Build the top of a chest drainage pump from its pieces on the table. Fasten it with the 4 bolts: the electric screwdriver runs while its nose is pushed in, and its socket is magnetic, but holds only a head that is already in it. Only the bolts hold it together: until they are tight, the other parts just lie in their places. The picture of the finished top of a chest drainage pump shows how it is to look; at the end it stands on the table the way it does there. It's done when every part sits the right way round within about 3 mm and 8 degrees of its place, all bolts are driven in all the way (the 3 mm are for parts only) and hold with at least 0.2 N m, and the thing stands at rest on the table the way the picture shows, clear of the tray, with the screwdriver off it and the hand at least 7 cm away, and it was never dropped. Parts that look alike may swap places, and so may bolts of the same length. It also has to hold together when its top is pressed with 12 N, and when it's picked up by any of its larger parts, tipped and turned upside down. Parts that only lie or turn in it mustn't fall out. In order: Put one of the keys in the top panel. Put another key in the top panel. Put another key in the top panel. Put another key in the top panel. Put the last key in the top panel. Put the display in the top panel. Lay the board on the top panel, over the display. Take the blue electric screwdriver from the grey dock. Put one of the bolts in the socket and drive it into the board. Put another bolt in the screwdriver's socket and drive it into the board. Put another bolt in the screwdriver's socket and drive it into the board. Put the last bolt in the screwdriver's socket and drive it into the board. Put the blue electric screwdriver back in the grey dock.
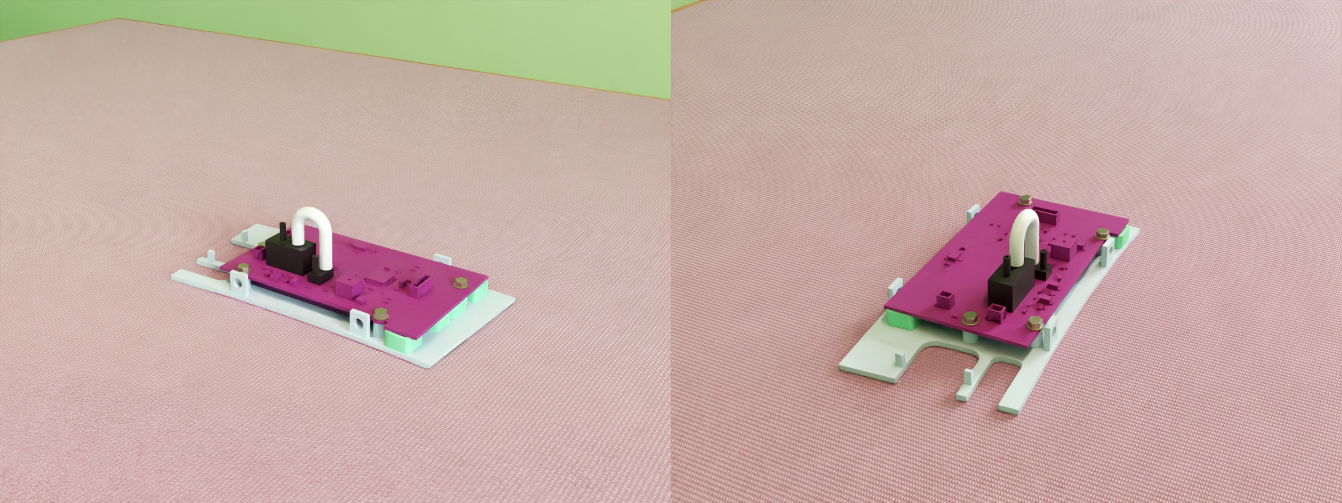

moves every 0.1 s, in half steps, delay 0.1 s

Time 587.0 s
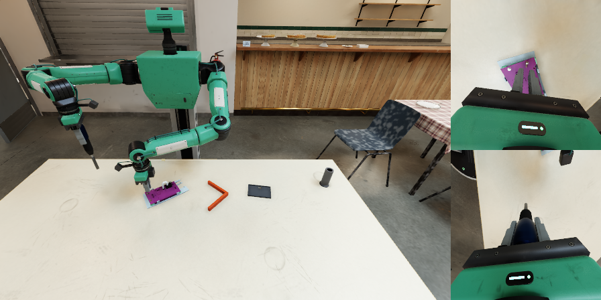C534 R355616434503600502537500407037e285568497 L412676424500600501492499600012e496613466

L502506502
hold
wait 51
L500500502
L498500502
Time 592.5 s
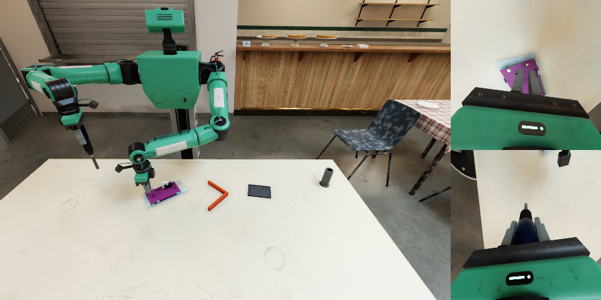C534 R355616434503600502537500407037e285568497 L412678424500600500491500600012e495614466

L496502504
L490508503
L488514501500502500500
L488516501
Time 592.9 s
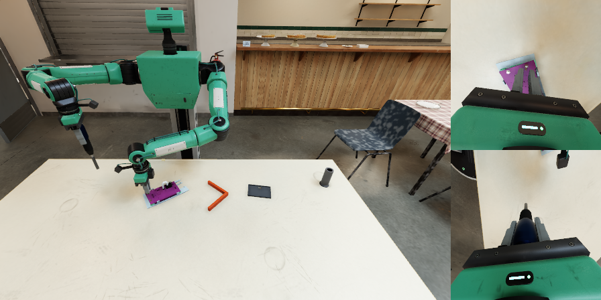C534 R355616434503600502537500407037e285568497 L411679424500600500491500600012e494615466

L494514503
L498510502
L502508502
L502506502
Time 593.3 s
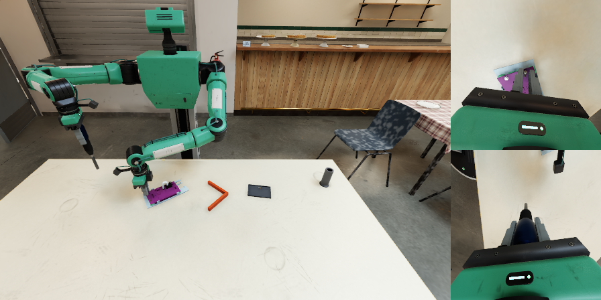C534 R355616434503600502537500407037e285568497 L409682424501600501492499600012e492616467

hold
L502500502
L502498502498500500488
hold
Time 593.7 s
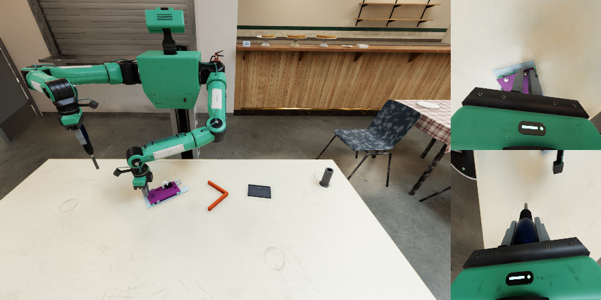C534 R355616434503600502537500407037e285568497 L409683424501600501492500600012e491617467

hold
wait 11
L502496502
L502494502500502502500e496492496
L500492504500510502500
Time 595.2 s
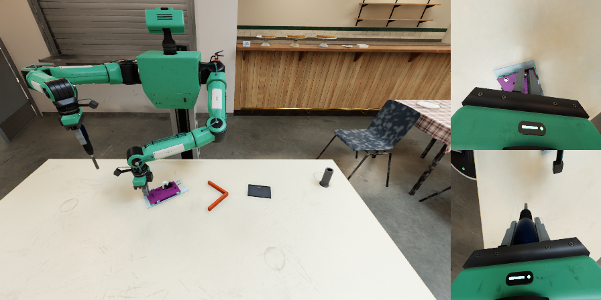C534 R355616434503600502537500407037e285568497 L409683424501600500492500600008e492617467

L500492504500516500500
L501494506500524500500
L503496506500530500500
L503498508500534500500
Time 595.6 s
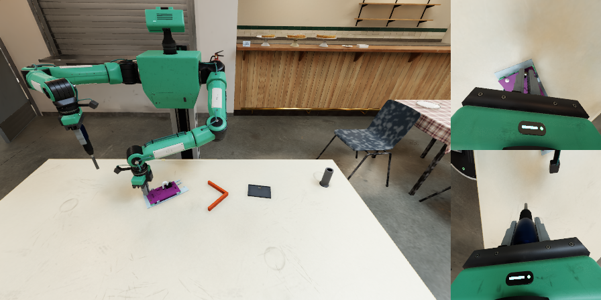C534 R355616434503600502537500407037e285567497 L409682425500600500506500600008e492615466

L503498508500534500500
L503498508500534500500
L503498506500534500500
L501498506500528500500
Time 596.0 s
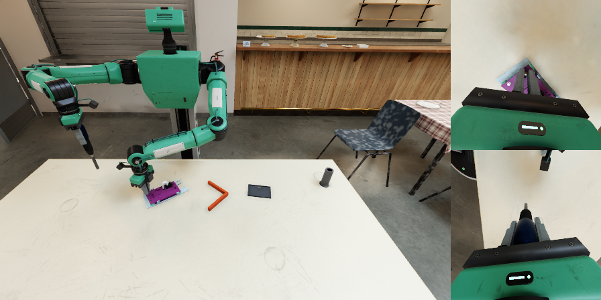C534 R355616434503600502537500407037e285567497 L409682426500600500530500595008e493614466

L500500504500520500500e496492496
L500502504500512500500
hold
L502500504
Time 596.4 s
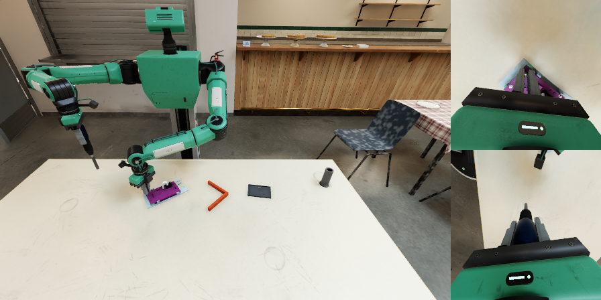C534 R355616434503600502537500407037e285567497 L409683426501600500543499590008e493613465

hold
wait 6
L502498502500502500514
L502498502500502500504
hold
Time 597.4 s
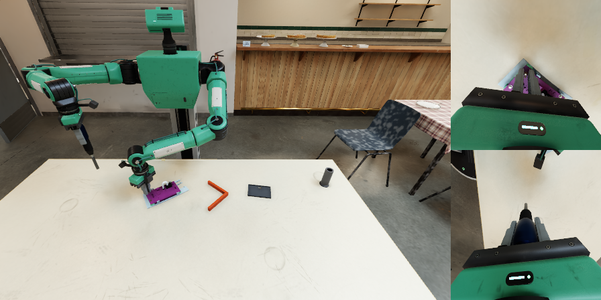C534 R355616434503600502537500407037e285567497 L409683426501600500543499590020e493613465

L500494502
L500490502
L502486500498500498500
L508484499498500496500
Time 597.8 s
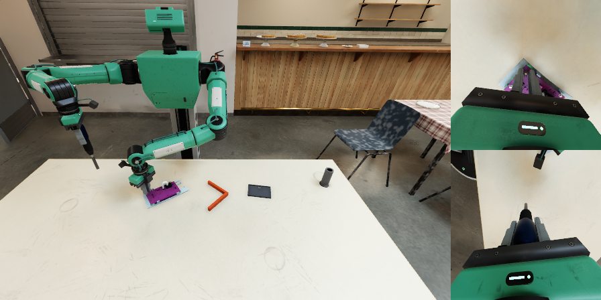C534 R355616434503600502537500407037e285567497 L409682426501600500543499590012e493613465

L512480497497500494503
L513480494495500492497
L513486494495500492500
L514490496497500492500
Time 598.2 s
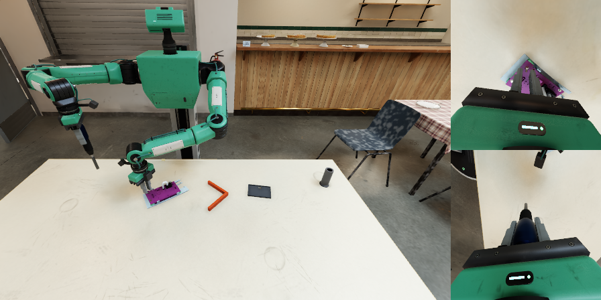C534 R355616434503600502537500407037e285567497 L411679425504600498543500590008e493611464

hold
hold
L502498502
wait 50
L502502502498498500500
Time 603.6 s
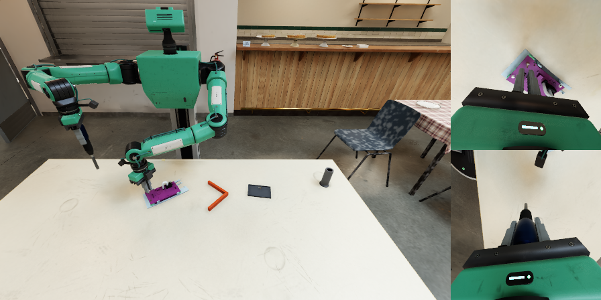C534 R355616434503600502537500407037e285567497 L412678424508600497543499590008e493610464

L504506502498496500500
L504510504500492500500
L505512506500490500500
L503514506500492500500
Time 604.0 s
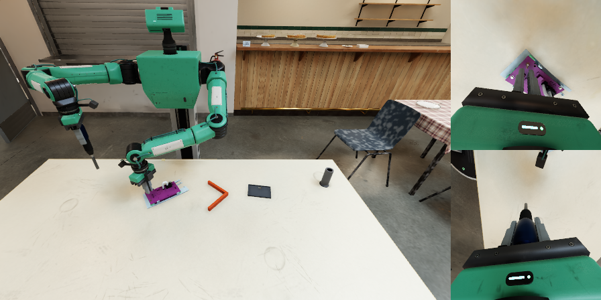C534 R355616434503600502537500407037e285567497 L413680425508600497540500592008e493610464

L503512506500494500500
L502510504
L502506502
L502504502
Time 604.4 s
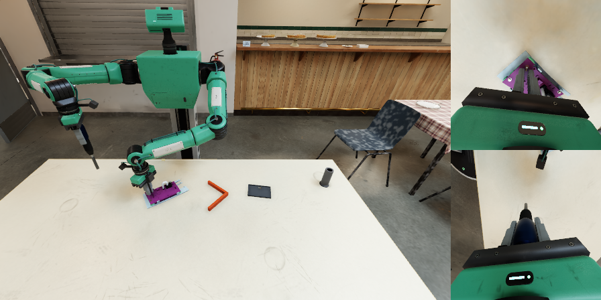C534 R355616434503600502537500407037e285567497 L413683425508600497536500593008e492612465

L502502502
hold
hold
L500498502500500500492
hold
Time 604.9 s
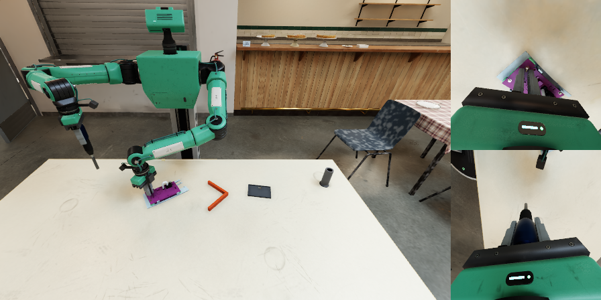C534 R355616434503600502537500407037e285567497 L413683425508600497536500593008e492613465

hold
hold
hold
hold
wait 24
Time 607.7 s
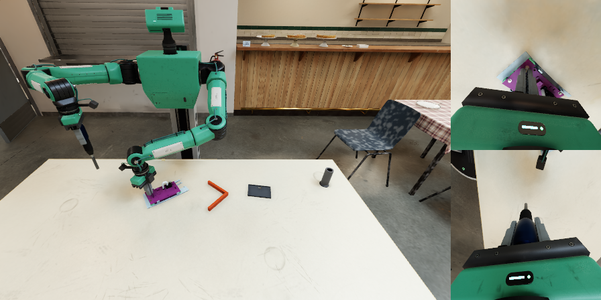C534 R355616434503600502537500407037e285567497 L413684425508600497536499593002e492613465

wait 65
L502490502
L504480504
L504464502
L504448502502500502500e507474491
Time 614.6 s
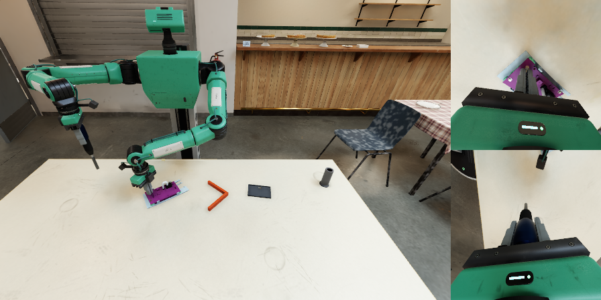C534 R355616434503600502537500407037e285567497 L413682425509600497536499593002e492612465

L502440500505502508500
L504444502510506513500
L506462501514510519500
L508476499517512522500
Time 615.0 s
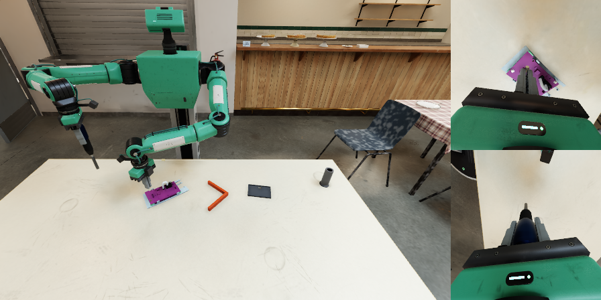C534 R355616434503600502537500407037e285567497 L413671425504600501538498592002e496608464

R506496501 L508490497519514526500
R510494501 L508494499519516530500
R522494500 L508496499519514530500
R540494498 L508494499517514530500
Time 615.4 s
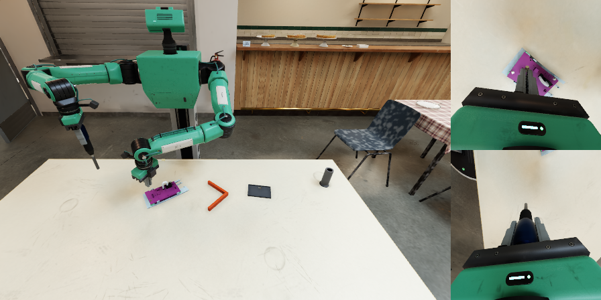C534 R356616434503600502537500407037e285567497 L415668424486598514548494587002e502610465

R560494497 L510494499518514532500
R578492495e547490452 L512492497516514532500e513518511
R590490496 L510492497516512532500
R596490495 L510490497516512532500
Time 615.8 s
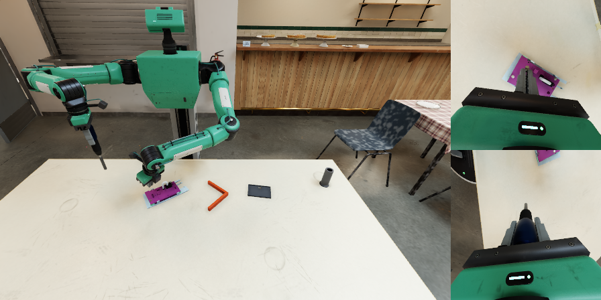C534 R367615433503600502537501407037e291566490 L416667423467590529558495581002e506615468

R600492497 L510492499516512532500
R602494497498500500500e572490446 L510490497514512533500
R604494498 L510490499514512535500
R602494497 L510488499512510535500
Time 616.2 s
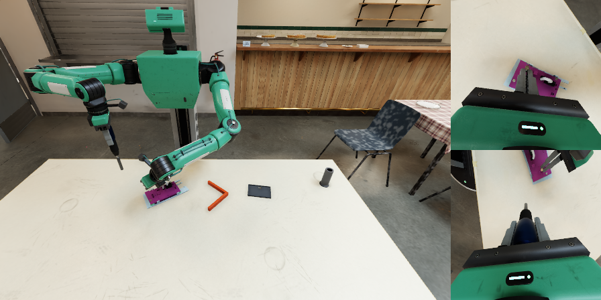C534 R387615432503600502536500407037e305564478 L418666422451577542565501576002e506619470

R592496496 L510490499512510535500
R580498495 L510490497512510535500
R560496497 L508488497512508535500
R540496500 L508486497510508535500
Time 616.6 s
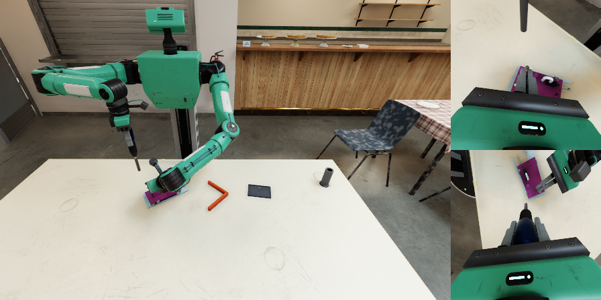C534 R406615430503600501536500407037e320563469 L420664421437558552569512571002e504624472

R520496500 L504488502510506531500
R508496501 L495488509507506527500
L486492518506504519500
L477492529504502514500
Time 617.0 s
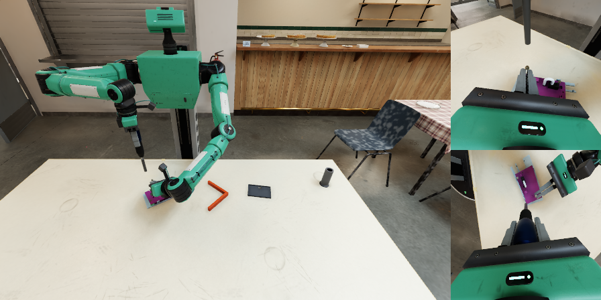C534 R412615430503600501537500407037e325563467 L421662421429538559569523569002e499626473

L472494533e501514510
L470496534500500504500
L473496527
L480498520
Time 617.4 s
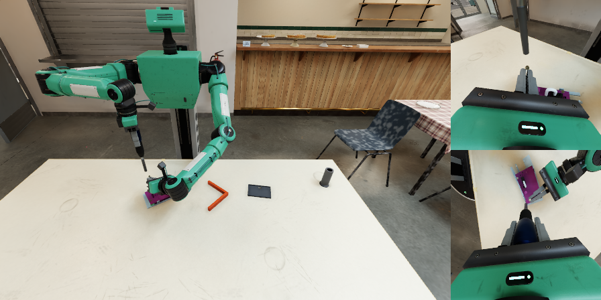C534 R412614430503600501537500407037e325563467 L415661426427532560568526569002e500630475

L489498513
hold
hold
hold
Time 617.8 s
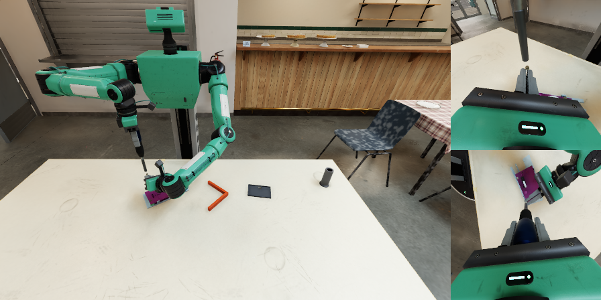C534 R412615430503600501537500407037e325563467 L412661429427532560568526569002e500632476

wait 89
L500494502
L500490502500500498500
L500486502
L500484502
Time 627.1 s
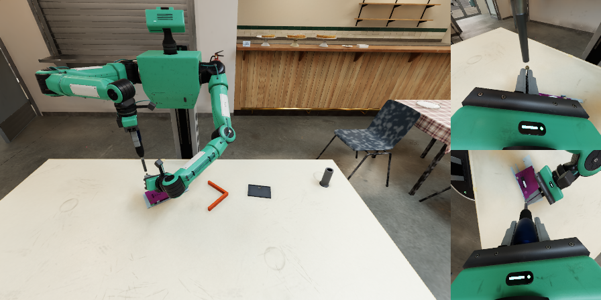C534 R412615430503600501537500407037e325563467 L412660429427533560568525569002e500632476

L500482504
L502482504
L502488504
L502492502
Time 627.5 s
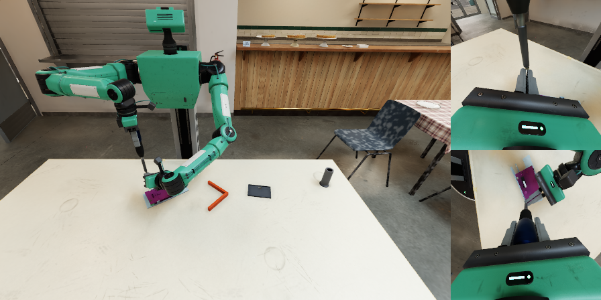C534 R412615430503600501537500407037e325563467 L412657429427533560568525569002e501631476

L500494504
L500494504
L500494504
hold
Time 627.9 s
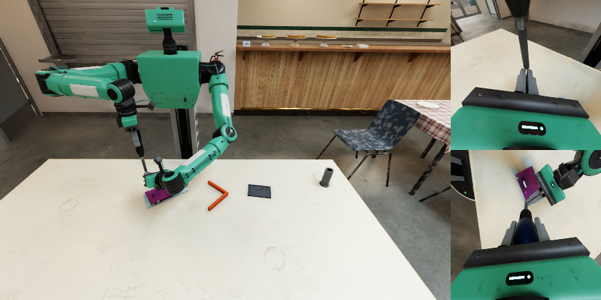C534 R412614430503600501537500407037e325563467 L412656429427533560568525569002e502631476

L500496502
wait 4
L500496502502500500500
hold
hold
hold
